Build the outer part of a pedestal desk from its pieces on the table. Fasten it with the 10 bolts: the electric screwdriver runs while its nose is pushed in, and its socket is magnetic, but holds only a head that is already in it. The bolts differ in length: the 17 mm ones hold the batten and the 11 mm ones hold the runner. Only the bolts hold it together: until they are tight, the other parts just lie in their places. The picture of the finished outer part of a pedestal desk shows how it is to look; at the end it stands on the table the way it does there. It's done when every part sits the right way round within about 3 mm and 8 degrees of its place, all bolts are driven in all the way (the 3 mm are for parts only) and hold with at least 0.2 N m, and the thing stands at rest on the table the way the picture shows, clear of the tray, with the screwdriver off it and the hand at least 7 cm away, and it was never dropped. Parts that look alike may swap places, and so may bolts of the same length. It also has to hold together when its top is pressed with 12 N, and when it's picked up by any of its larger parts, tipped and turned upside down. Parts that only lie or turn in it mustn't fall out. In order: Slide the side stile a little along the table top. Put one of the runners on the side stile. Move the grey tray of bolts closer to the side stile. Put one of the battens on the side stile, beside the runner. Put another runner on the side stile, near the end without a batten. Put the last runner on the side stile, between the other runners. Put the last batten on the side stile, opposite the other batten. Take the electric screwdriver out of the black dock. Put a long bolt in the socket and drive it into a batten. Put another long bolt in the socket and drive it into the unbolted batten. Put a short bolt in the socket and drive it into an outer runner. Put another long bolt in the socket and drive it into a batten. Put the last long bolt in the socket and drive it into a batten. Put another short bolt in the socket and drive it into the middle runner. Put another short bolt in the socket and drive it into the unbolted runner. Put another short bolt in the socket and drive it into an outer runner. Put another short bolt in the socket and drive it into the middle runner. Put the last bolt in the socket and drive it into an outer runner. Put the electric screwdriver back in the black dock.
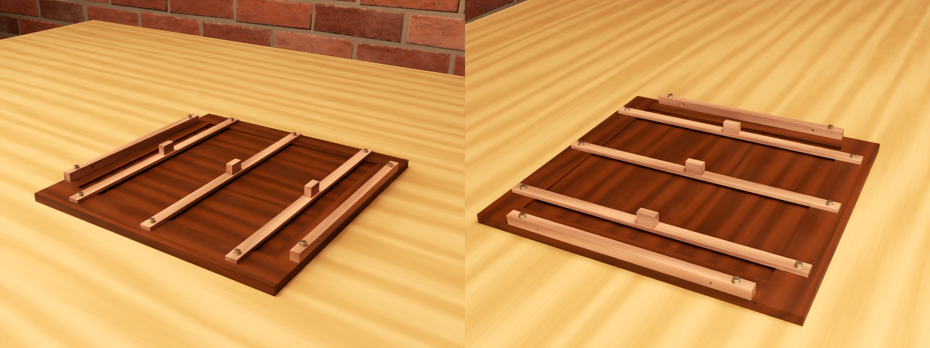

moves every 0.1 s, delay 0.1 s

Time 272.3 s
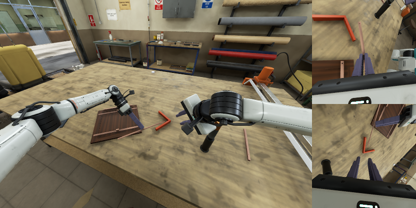C539 R532586334479578560453439564032e612539268 L479627348557576469528447420007e412558302

R519456511499497493497e501473497 L454501528515502507500
R523458513500497493500 L455500529515502507500
R529465515499497492500 L455503529514502507500
R533468519499497492500 L454502530514502507500
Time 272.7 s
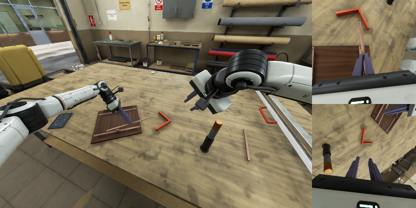C539 R541568339485580558444445562032e613528266 L458630361548587486529469409007e406554300

R536476520499497492500 L454502529514503508500
R539485522500497492500 L456503529513503508500
R543494524500498492500 L463510524511502507500
R544501526499498493500 L473516517508501506500
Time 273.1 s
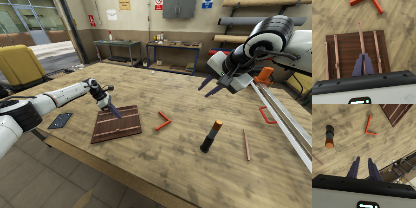C539 R557559349492582557435453559031e615523264 L438631374537593502527491404007e403552299

R543508526499497493500 L485518509504500504500
R542514524499497493505 L496516503502500501500
R539520522499497493500 L501509500
R535525521499497493500 L501502500
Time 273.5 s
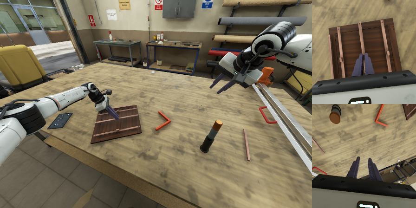C539 R576563360498584554428461557031e616525263 L432638378533594507527498404007e404555299

R533530519499497493500
R531535517499497492496
R528539514499497492500
R524542511499498493497
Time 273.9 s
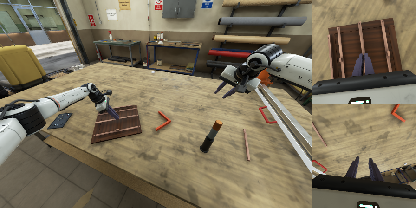C539 R590578368505585552421471554035e615530265 L432638378533594508527498404007e404555299

R521544509499498493500
R518546509499497493500
R516546508499497494500
R515546507498497494500
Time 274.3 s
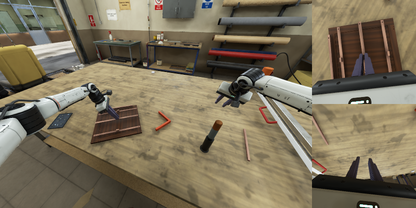C539 R599598372512585551416481551033e613538267 L432638378533594508527498404007e404555299

R515546508498497494500
R515546510498498494504
R516546509498498494500
R515544507498497494497
